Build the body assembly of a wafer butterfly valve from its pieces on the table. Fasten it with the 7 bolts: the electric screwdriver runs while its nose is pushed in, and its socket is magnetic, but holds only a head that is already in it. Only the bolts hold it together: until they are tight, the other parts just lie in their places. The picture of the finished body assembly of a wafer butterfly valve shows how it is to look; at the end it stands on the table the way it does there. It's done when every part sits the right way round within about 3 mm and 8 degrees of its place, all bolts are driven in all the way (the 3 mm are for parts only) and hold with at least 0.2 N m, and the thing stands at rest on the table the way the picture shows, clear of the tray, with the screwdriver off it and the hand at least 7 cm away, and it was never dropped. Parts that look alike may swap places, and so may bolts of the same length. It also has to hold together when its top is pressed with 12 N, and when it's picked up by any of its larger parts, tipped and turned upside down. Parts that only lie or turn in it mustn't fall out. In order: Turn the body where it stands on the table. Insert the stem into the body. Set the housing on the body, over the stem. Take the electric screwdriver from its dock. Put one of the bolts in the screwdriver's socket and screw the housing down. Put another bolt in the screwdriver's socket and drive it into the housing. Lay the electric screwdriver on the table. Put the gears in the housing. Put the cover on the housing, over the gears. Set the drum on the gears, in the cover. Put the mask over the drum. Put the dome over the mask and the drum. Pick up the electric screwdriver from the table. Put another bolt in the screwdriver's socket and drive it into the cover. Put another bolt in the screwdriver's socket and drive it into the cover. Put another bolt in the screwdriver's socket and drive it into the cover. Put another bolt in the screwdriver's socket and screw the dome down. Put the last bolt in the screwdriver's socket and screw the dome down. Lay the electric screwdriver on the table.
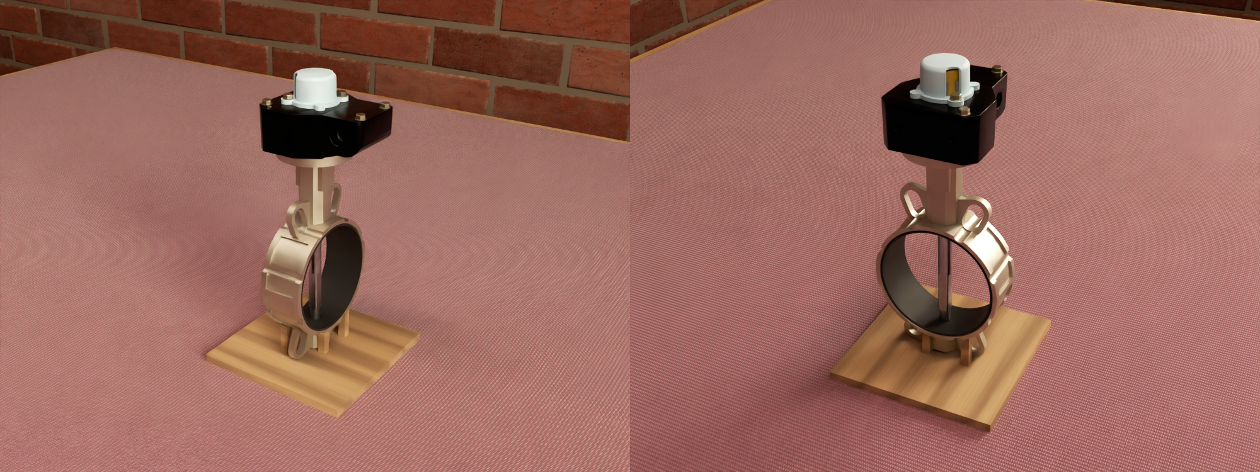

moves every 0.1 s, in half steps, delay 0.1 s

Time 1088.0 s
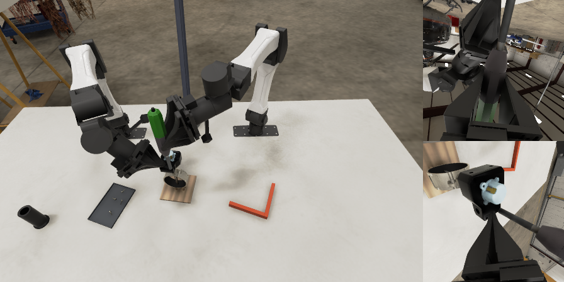C549 R465625343570565471571431514000 L465601339411517457543496410030

hold
hold
hold
L533696539
hold
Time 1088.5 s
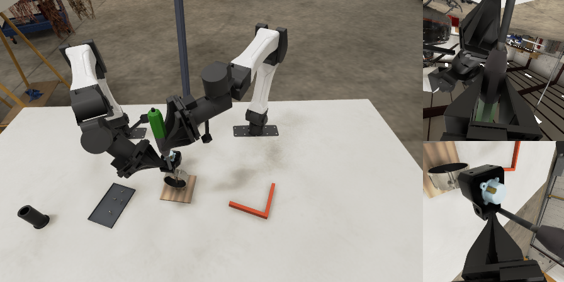C549 R465625343570565471571431514000 L465602339411517457543496410030

hold
hold
L533696539
hold
hold
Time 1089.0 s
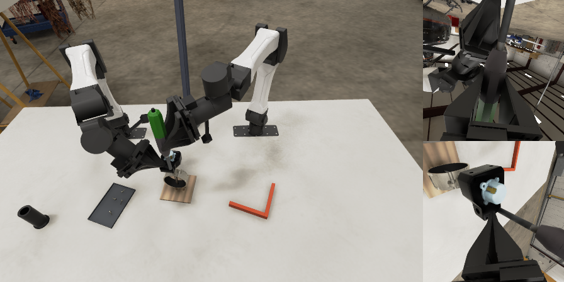C549 R465625343570565471571431514000 L465602339411517457543496410030

L533696539
R478554513516504519500
hold
hold
hold
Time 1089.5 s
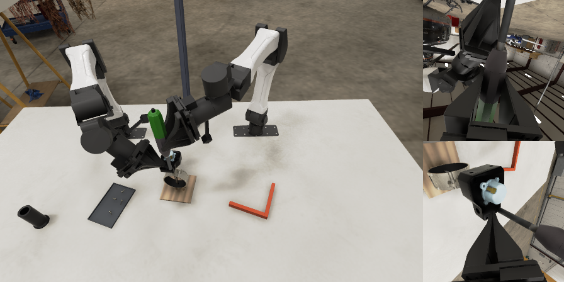C549 R465625343570565471571431514000 L465602339411517457543496410030

hold
hold
hold
L534692541562496456500
L532686542560498457500
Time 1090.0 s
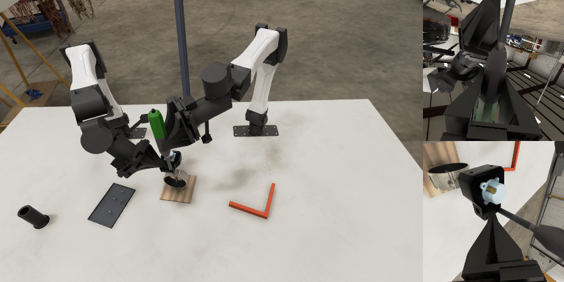C549 R465625343570565471571431514000 L465602339411517457543497410030

hold
L532692542
L532696542
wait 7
L531694540
L529666534555498463500
L525634527547498470500
L521600520537498476500
L516566516529500483500
L512540512521500488500
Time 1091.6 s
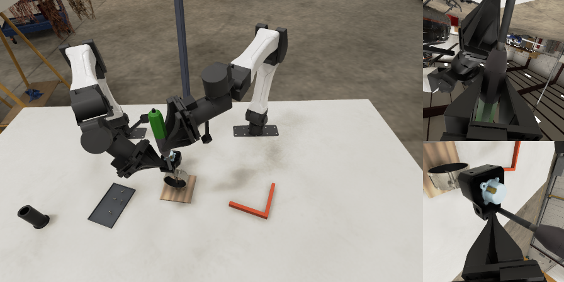C549 R465625343570565471571431514000 L466602339411516456544496410030

L509516511514502492500
L505494509505502497500
L503472505498502504500
L500448504491502508500
L500426504482504513500
L500404504475504517500
L500380504468504521500
L500346507456506528500
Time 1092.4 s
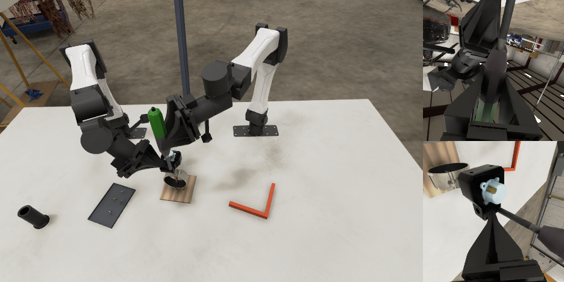C549 R465625343570565471571431514000 L466599338411515456544496410030

L502310511446506535500
L505282516439506541500
L505260520430508546500
L506254522428508548500
L506256522430508546500
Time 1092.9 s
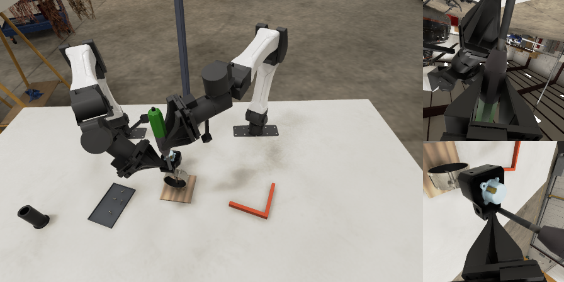C549 R465625343570565471571431514000 L466599338411514456544495410030

L502278515437508540500
L497306507448506534500
L497328502456506528500
L499376503473504516500
L502434503490502503500
L505464504504502495500
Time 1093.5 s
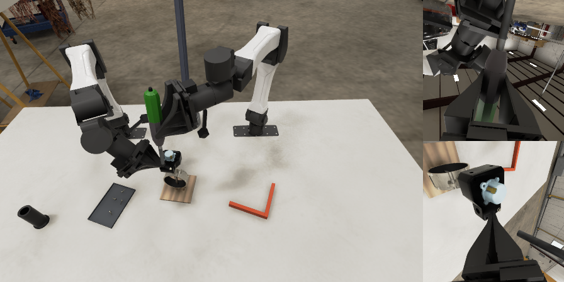C549 R465625343570565471571431514000 L465586338410504456543489410030

L505456501504500495500
L503438498
L502418496490500503500
L501404497484500508500
L500406496
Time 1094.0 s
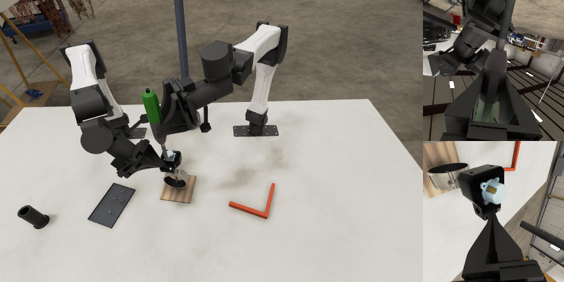C549 R465625343570565471571431514000 L465587339411514457542496410030

hold
hold
hold
hold
hold
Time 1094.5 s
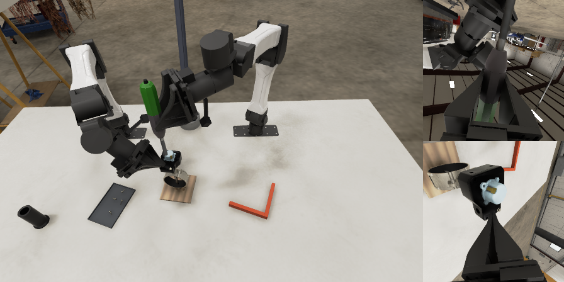C549 R465625343570565471571431514000 L466583339411514457542495410030

hold
hold
hold
hold
hold
hold
hold
hold
hold
hold
hold
hold
hold
hold
hold
hold
hold
hold
hold
hold
hold
L499434494
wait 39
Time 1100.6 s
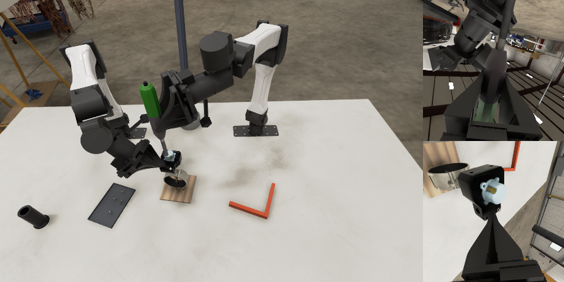C549 R465625343570565471571431514000 L466584339411515458542496409030

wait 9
R480552514
R479534515513502513500 L498436504477504512500
R478506513508500509500 L496436516476508510500
R478478513502498503500 L494438529473512509500
R477454516497496499500 L493438544470516509500
R462460502495496508500 L489442556466522506500
R443478478489498521500 L483450569462528502500
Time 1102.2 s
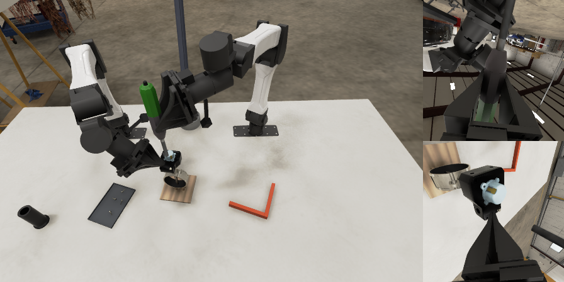C549 R464624343570566471571431514001 L465584339410515458541494409030

R430496460483496531500 L480456580457534498500
R420520452482492541510 L478460588451540496500
R415552448485488549500 L478466592449542496500
R412574450488482554500 L482468595449544496500
R410582451489478556500 L484468598447546497500
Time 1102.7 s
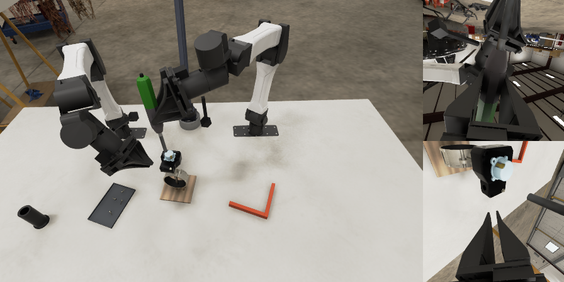C549 R455621338562571466578441521011 L461586349406517471526481405030

R410580454490476557500 L487466599446546500500
R410574454489472556500 L491464598445546502500
R408572459492470556500 L493464602445548502500
R406570463495468554500 L496464603445548505500
R404570469499466552500 L499462603447548508500
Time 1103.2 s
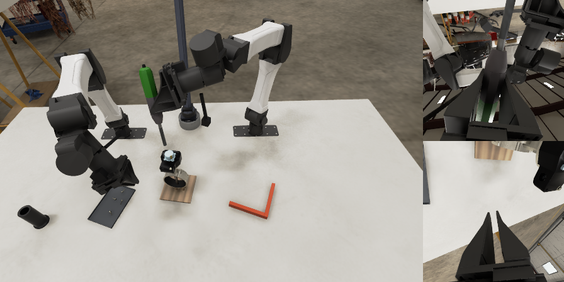C549 R443633330545584468588466533011 L459589363403521489502462407030

R405570473503466552500 L501464604446548511500
R405568478506464550500 L505466602447548513500
R405568482509462550500 L507464601448548515500
R407566485513462548500 L508462600447548517500
R407566488514460547500 L510460599450548521500
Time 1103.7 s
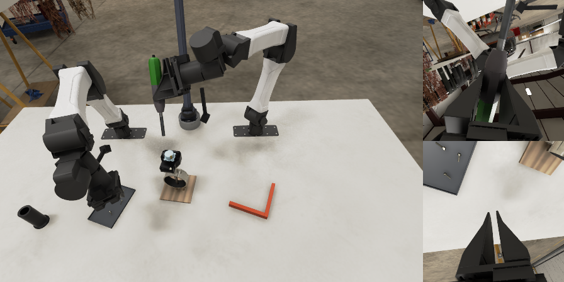C549 R429645326527593475587488549011 L458591378403524508480445419030

R406568491517460544500 L515458598451546523500
R413576494517462541500 L517456590455544522500
R420588494517466536500 L519454582459538525500
R435592497515472529500 L518454569465532523500
R453594503512478521500 L515458556469528523500
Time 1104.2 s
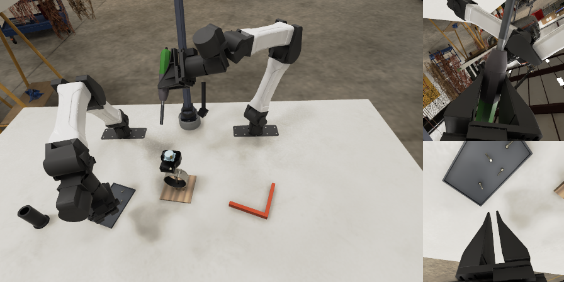C549 R417657324509599486577502564011 L460591391406524524467430437030

R465590504511486514500 L512462547
R475578501 L508462537479518520500
R482562497503496505500 L507464531482516517500
R484552496
R486542497502498503500 L504456519485510518500
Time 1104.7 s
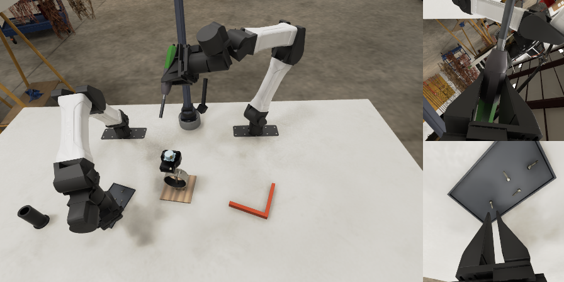C549 R412669326502600493571504571011 L462590397407523530464424445030

R487536498 L501448509486506520500
R493520500501498502500 L500446507486504520500
R499504498500500500500
R502496499500500500500
hold
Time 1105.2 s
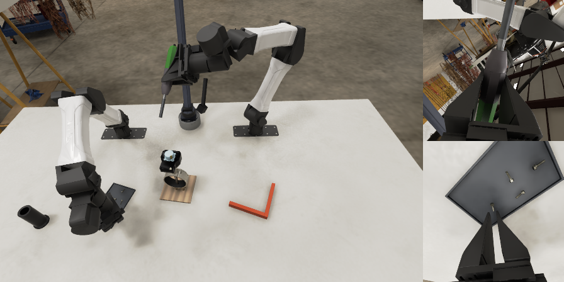C549 R412671325502600492570504571011 L462590397407523530464424446030

R502496499 L500446507
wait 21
R501500497497500499500
R501506497
R500516500498502501500
R495532503502504503500
R492540507503506505500
R494540506
R496540505505504504500
R496538505
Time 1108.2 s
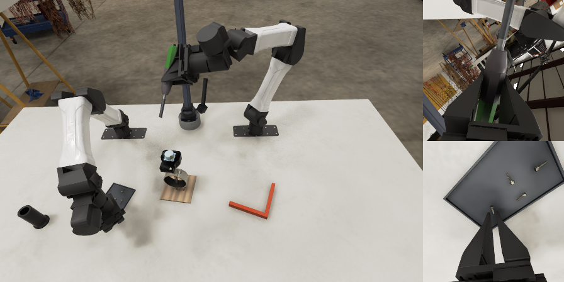C549 R412673326502600492571504571011 L462590397407523530464424446030

hold
R496532505
R496522505504502502500
R498506501500500500500
R500496500497500499500
R502496499
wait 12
R502500499499500498500
hold
R502502499500500500497
R502502499500500500497
hold
hold
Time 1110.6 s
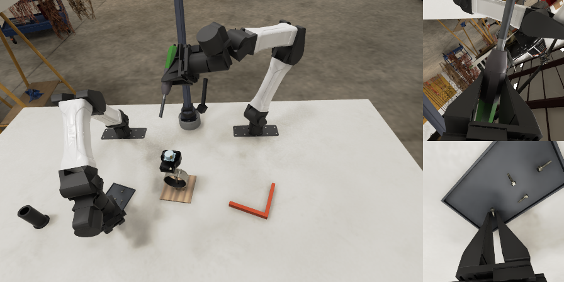C549 R412674326502600492571504571011 L462590397407523530464424446030

hold
R502502499500500500497
hold
hold
hold
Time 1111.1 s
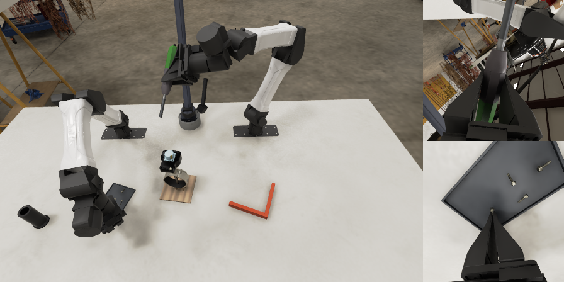C549 R412674326502600492571504571002 L462590397407523530464424446030

hold
R502502499500500500504
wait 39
R501496497
R501468497497500499500
R501438497495502499500
R510416501496506493500
R519400505495514487500
R534394514497524479500
R549400527499532470500
